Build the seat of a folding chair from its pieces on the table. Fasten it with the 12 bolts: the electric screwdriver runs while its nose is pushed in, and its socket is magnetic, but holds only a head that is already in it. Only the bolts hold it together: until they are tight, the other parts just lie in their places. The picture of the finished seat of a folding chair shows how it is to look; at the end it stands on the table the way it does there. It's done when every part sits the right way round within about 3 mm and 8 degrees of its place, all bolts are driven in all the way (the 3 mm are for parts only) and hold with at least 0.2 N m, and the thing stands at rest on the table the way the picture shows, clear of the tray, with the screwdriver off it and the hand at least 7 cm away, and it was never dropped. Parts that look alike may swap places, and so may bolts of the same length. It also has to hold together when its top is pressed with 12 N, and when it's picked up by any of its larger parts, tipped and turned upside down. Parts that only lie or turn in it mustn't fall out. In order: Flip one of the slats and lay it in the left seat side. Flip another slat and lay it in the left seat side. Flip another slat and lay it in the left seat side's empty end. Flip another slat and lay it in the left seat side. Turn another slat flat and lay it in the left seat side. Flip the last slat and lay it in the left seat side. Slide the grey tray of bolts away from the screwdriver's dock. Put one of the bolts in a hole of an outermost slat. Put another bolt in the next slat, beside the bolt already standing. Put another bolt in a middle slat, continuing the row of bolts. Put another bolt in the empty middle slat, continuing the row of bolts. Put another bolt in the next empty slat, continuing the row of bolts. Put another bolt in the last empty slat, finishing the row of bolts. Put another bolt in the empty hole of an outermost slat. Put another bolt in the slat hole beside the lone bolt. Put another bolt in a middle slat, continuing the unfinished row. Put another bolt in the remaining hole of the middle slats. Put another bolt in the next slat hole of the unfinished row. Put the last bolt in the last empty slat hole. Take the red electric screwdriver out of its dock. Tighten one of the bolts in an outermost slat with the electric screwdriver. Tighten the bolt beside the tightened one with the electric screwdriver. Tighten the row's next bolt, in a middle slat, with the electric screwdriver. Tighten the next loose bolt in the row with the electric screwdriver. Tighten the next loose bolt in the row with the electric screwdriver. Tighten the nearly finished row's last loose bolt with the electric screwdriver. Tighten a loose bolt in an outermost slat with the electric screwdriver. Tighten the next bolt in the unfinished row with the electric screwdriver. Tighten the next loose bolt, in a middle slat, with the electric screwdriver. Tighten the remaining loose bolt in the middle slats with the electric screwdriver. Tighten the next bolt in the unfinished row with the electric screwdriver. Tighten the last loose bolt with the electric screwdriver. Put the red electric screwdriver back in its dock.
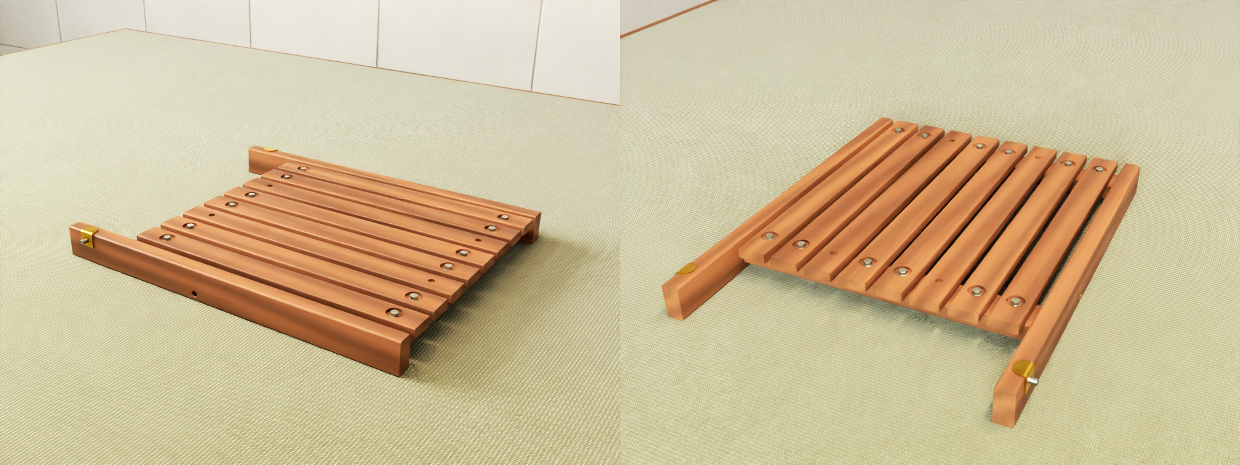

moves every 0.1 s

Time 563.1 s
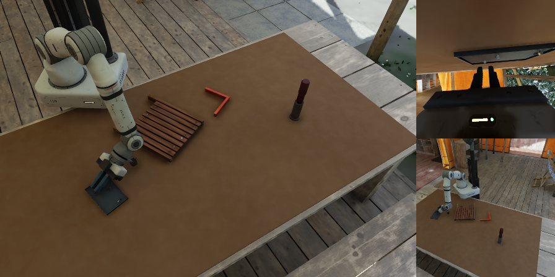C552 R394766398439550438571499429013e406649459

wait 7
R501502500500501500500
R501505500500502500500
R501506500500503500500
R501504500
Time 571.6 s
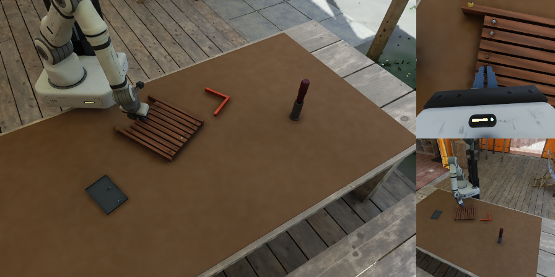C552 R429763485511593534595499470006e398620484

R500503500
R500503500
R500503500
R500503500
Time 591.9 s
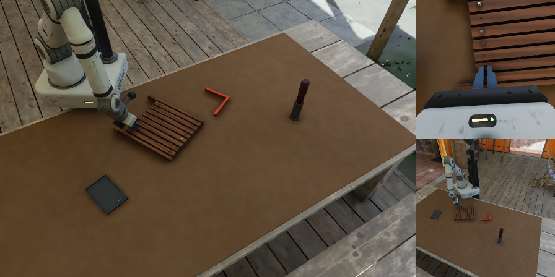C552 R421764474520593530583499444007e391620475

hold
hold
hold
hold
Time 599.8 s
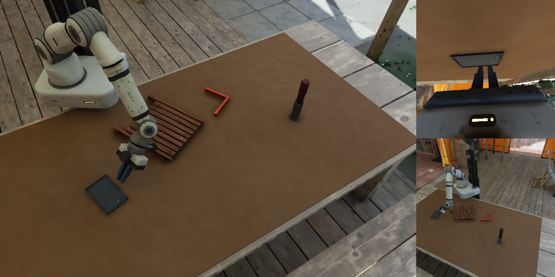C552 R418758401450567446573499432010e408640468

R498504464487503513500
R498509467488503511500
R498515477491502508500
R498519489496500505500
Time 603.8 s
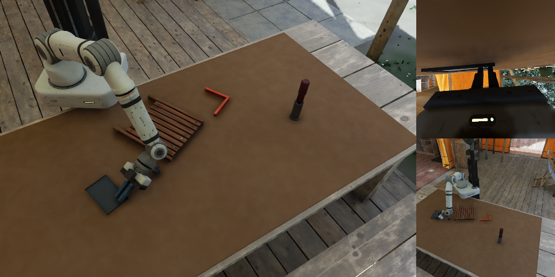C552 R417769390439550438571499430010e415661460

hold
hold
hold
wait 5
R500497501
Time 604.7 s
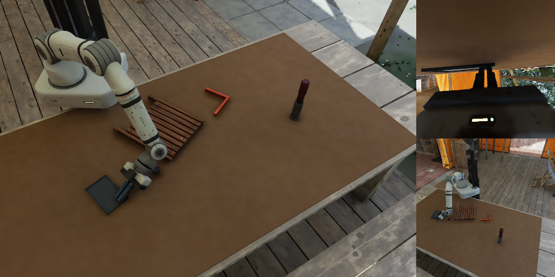C552 R417769390439550438571499430006e415661460

R500488503501500499500
R500481508503499497500
R499481520507498493500
R499486530511498489500
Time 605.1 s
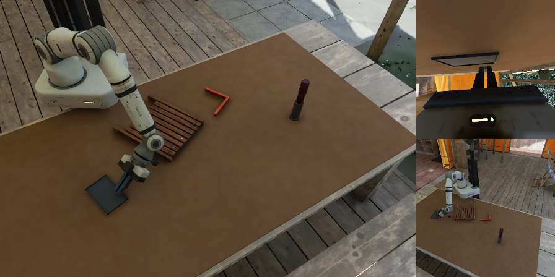C552 R417763394443556440572499431006e413652463

R501489534513497487500
R501492533514497487500
R501494534515497488500
R500495535515497488500
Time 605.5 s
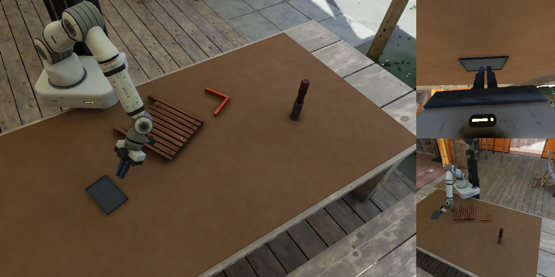C552 R417759410460578452576499435006e405636470

R500496536515497487500
R499498537516497487500
R499500537516496488500
R500502537516496488500
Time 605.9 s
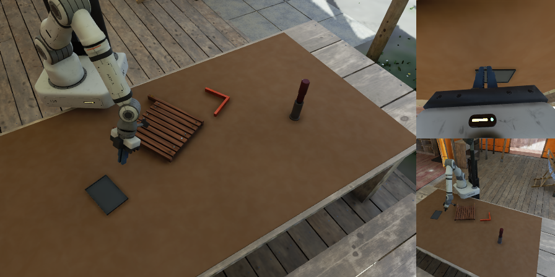C552 R417758424475591467579499438006e397625475

R500502538516497488500
R500502538516497488500
R501500538516497489500
R502499535515497489500
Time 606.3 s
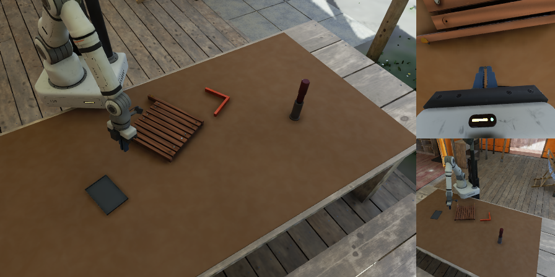C552 R417759440492599488581499442006e391619478

R502498528513497491500
R501498521510497493500
R501498519509498494500
R501498521509498494500
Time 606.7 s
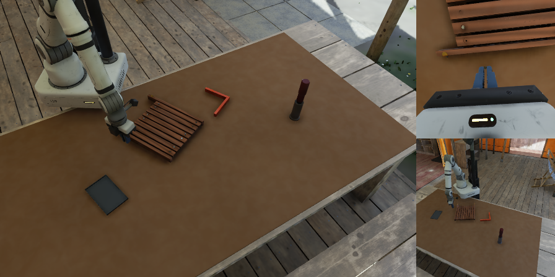C552 R418758451504600505584499445006e387616479

R500496528512498493500
R500495534515497492500
R500497535516497491500
R500501530514497491500
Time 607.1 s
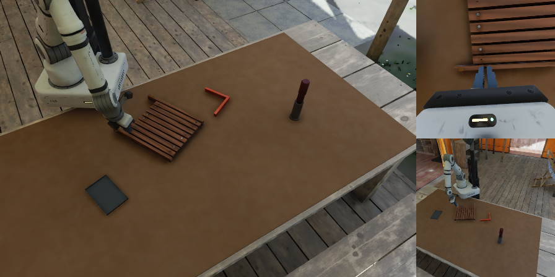C552 R418757465515596525586500448006e385615478

R500508519509498494500
R500512509
R500509503
hold
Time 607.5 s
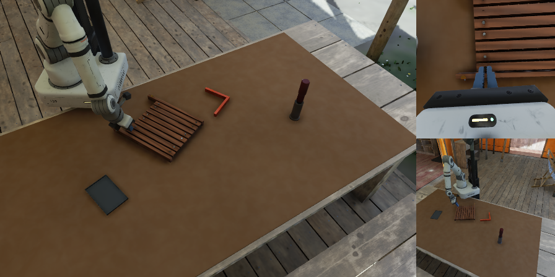C552 R418760468518593530586500449006e386618475

R500500500
hold
hold
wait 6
R500501500
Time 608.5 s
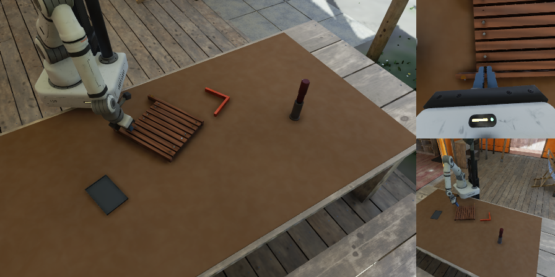C552 R418760468518594530586500449006e387618475

R499504500
R498507499
R498506499
R499505500
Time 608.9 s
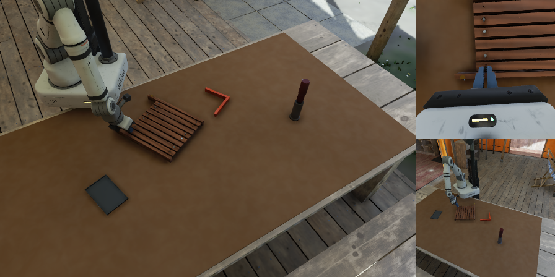C552 R417762468518593530586500449006e387620473

R500504501
R500503500
R500502500
R500502500
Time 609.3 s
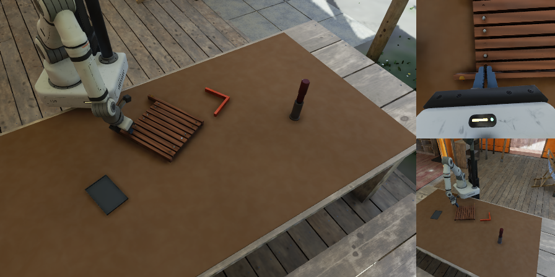C552 R417764468518593530586499449006e388621472

hold
hold
hold
hold
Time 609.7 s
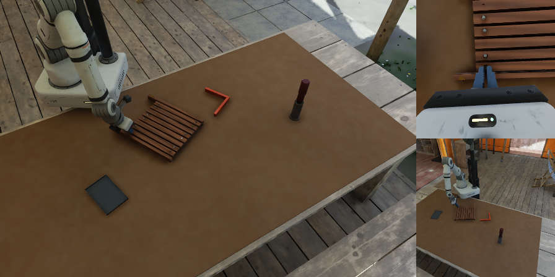C552 R417764468518594530586499449006e388621472

hold
hold
hold
hold
R500500500501500500514
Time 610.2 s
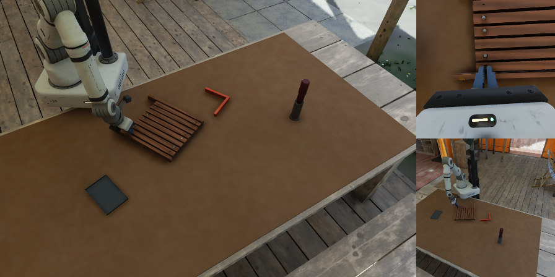C552 R417764468518594530586500449006e388621472

R500500500501500500507
hold
hold
hold
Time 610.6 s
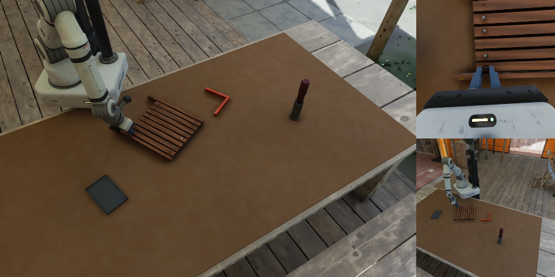C552 R417764468518593531586500449013e388621472

hold
hold
hold
hold
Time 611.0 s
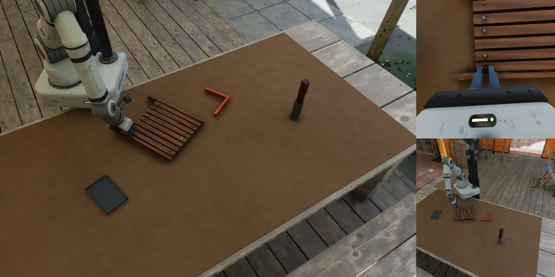C552 R417764468518593531586500449013e388621472

hold
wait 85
R500498500
R500490500
R499480500
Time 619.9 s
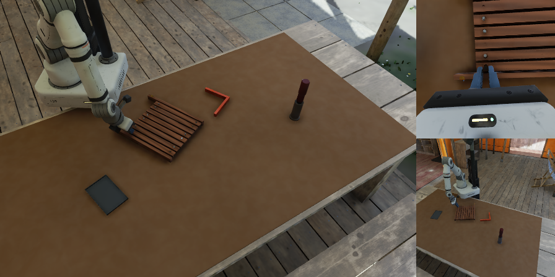C552 R417764468518593531586500449013e388620473

R499471500
R499467500
R501469501
R501476501
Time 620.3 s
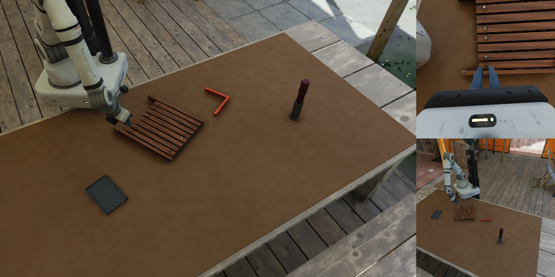C552 R417751468518593531586500449013e380612481

R501487500
hold
hold
hold
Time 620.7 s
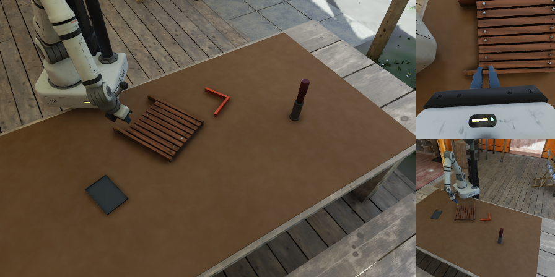C552 R417747468518593531586500449013e379610483

hold
R500499501 B499500502
R502499503500499500500 B494500511
R506500507500497500500 B488500525
R512500514499495500500 B481499543
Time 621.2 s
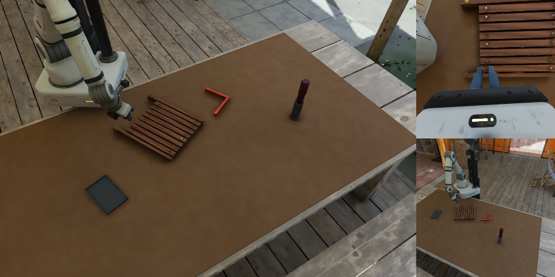C552 R419747473517593532588500452013e380610487

R516500518499493500500 B475499559
R518500521500493500500 B470499576
R517499522500493500500 B467499590
R515500521500493500500 B463498602
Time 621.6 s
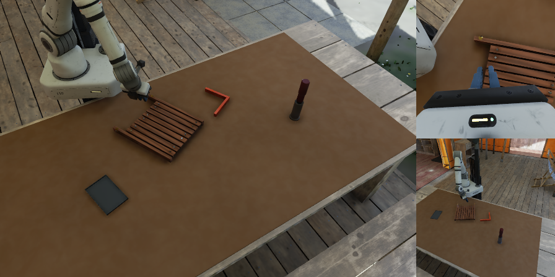C552 R432747504509593534596500473013e389610509

R512499521500493499500 B463498613
R509500519500495499500 B464498620
R506500513500496500500 B465496621
B466494617
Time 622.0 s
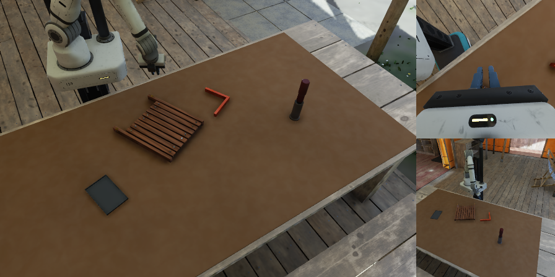C552 R440747548499594535600500502013e396611540

R496499499 B471495607
R497501489501503500500 B475494593
R494500479501505500500 B478491572
R490498471500507500500 B484491553
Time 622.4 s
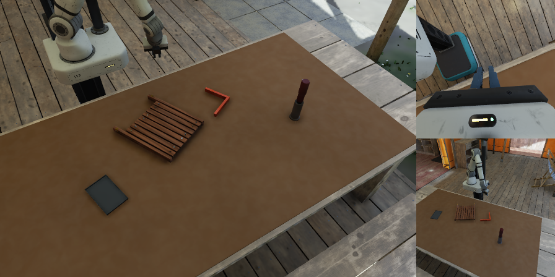C552 R437746575493593535598500520013e397610560

R494501468500508500500 B492491536
R496502467500509500500 B495489517
R492499470500508500500 B496489515
R495500483500505500500 B497489520
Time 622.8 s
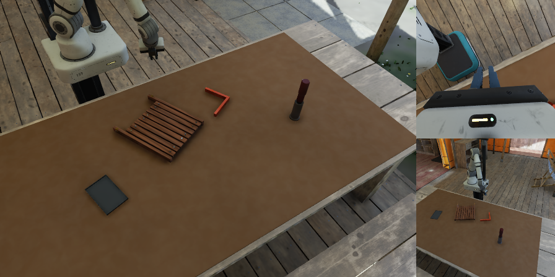C552 R435746570495593536599499514013e395610558

R499501497500501500500 B498489526
R500500504500498500500 B499489534
R501500509499497500500 B499489544
R502500513499496500500 B500490555
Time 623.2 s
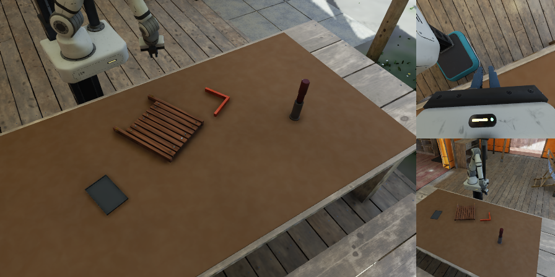C552 R434747576493593535598500520013e396609563

R501500516500496500500 B500490563
R501500515500496500500 B500491572
R500500516500496500500 B501491584
R499499517500495500500 B502492593
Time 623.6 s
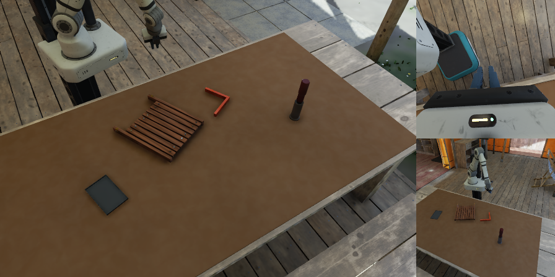C552 R433747595487594533593500538013e398610574

R499500517501495500500 B501492603
R497500516500496500500 B500492610
R496500514500496500500 B500493615
R497500511 B500495617
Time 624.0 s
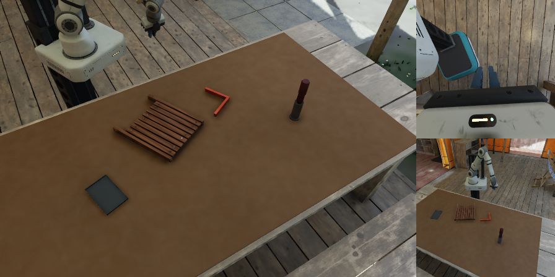C552 R426747620479594528579500561013e396610590

R499500509501498500500 B501496624
R497500509500498500500 B500495627
R493498507500498500500 B503499628
R500501507 B506501631
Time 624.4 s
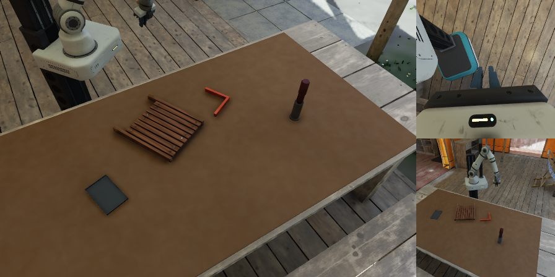C552 R410746645472593522560499580013e391610607

R502503505500499501500 B503495627
R495497496 B502497626
R501499498500501499500 B505501621
R509504504 B501496615
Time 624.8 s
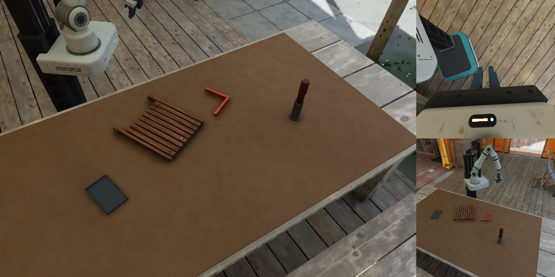C552 R392747665466593512535500594013e383610622

R503497491501502500500 B499495609
R506496491501503500500 B502501598
R515504503499504501500 B502500595
R510500496500503500500 B501496591
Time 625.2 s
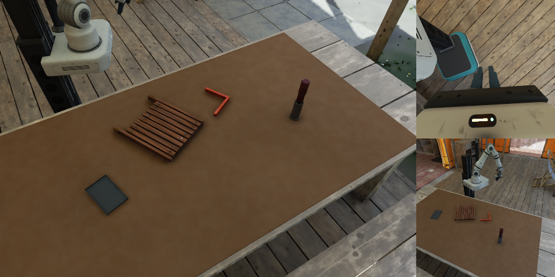C552 R375747674464593505517501599013e373611631

R504496491501502499500 B504499590
R506503502 B504500590
R505503500499501500500 B501495582
R504496491501502500500 B502498576
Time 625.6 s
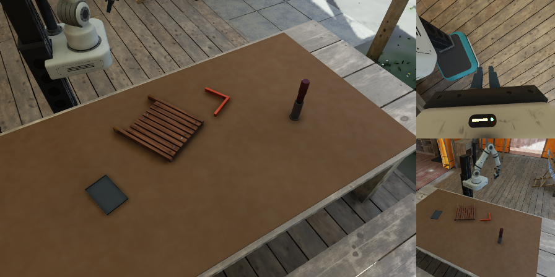C552 R356747678464593499498500600013e364610636

R510500500500503500500 B503500569
R511503503499503500500 B501497561
R510498494501503500500 B501497555
R511499497501503500500 B502499547
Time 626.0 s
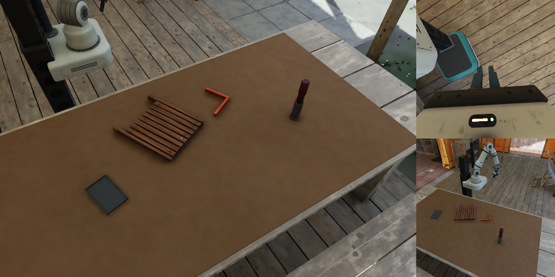C552 R348746680465593497489499599013e359610639

R513502502499504500500 B501498539
R513499497500504500500 B500498530
R513499496500504500500 B500499520
R514501500500504500500
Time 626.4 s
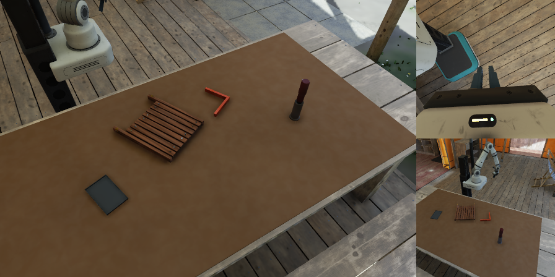C552 R347746680464593496488499599013e359610640

R512501499500503500500
R509499497500503500500
R506500499
R504500500500501500500
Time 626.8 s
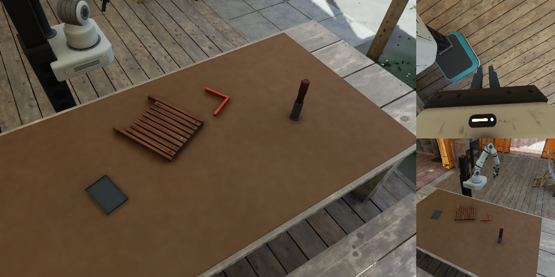C552 R351747680464593497492500600013e361610639

R502500500
R501500500
R501500500
R501500500500501500500
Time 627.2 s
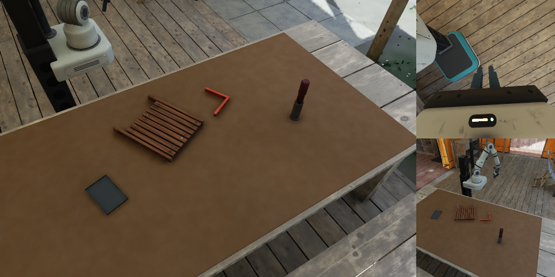C552 R352747680464593497492500600013e361610639

hold
R500500500500499500500 B500500500
R500500500500499500500
hold
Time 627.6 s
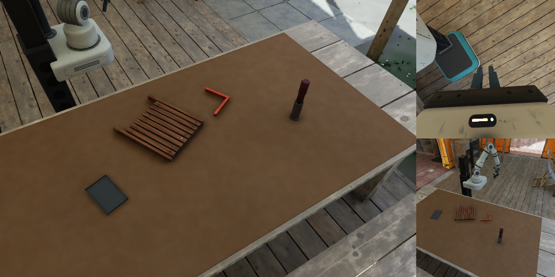C552 R352747680464593497492500600013e361610640

hold
hold
B502500498
R501500499 B506500494
R505500499500501500500 B512500487
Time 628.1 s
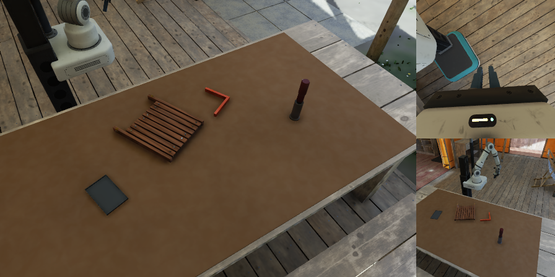C552 R354747681464593498493500600013e362610640

R509500499500503500500 B517500479
R511500499500503500500 B522500473
R510500498500503500500 B527499467
R510500498500503500500 B532499462
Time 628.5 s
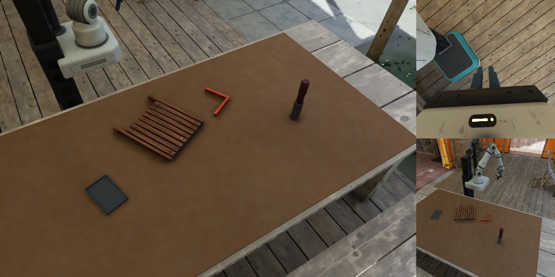C552 R374747683464593502504500600013e376610642

R510500498500503500500 B536499458
R508500499500502500500 B540499452
R507500498500502500500 B544497448
R508500497500502500500 B547497443
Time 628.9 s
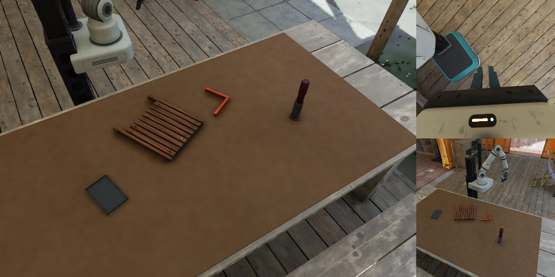C552 R404747685465593507519500598013e399610644

R507500497500502500500 B550497440
R505500497500502500500 B552495440
R505500497 B554495436
R504500497500501500500 B554494436
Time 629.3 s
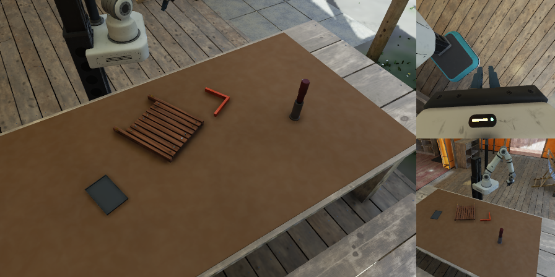C552 R442747682467593514537500593013e428610643

R501500498 B556492440
R499500498 B556492442
R498500499500499500500 B555492443
R497500500 B554490447
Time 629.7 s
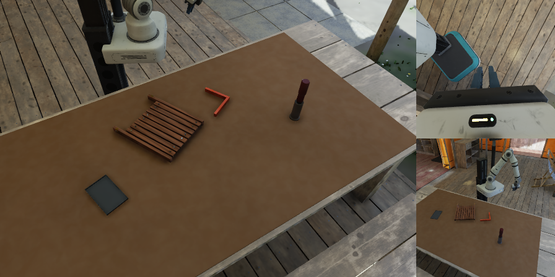C552 R478747674469593519552500585013e458610638

R497500500500499500500 B553489452
R496500501500498500500 B551489451
R496500501 B549487455
R497500499500499500500 B546486459
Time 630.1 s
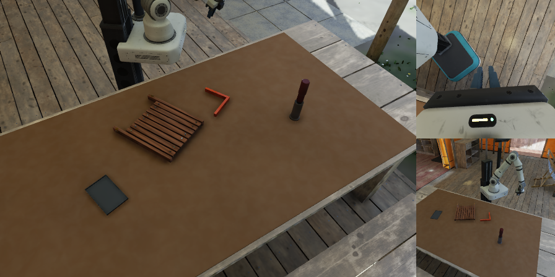C552 R507747663472593523562500578013e484609630

R497500500500499500500 B543486462
R495499502500498500500 B539485467
R495499503500498500500 B535484473
R495500504500498500500 B529484478
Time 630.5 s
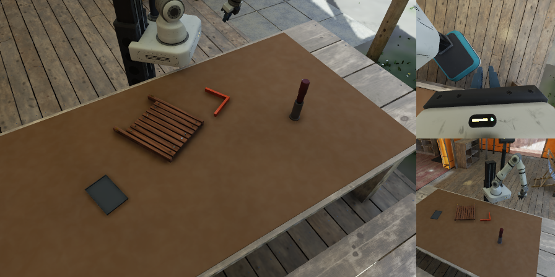C552 R527747653474593525569500573013e502609622

R494500505500498500500 B524483484
R493500505500497500500 B519483491
R494500505500497500500 B513482497
R494500507500497500500 B507482503
